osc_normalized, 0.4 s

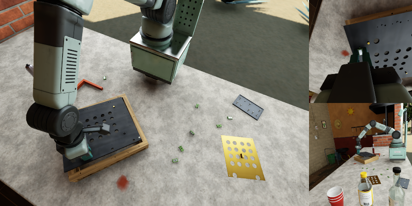R 589 -1 130, 10 6 -99, -60 -79 -11, 15. Camera 604 231 644, -51 -19 -84, -44 89 6

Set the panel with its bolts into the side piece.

[0.000, 0.011, -0.019, 0.012, 0.001, -0.002, 1.00]
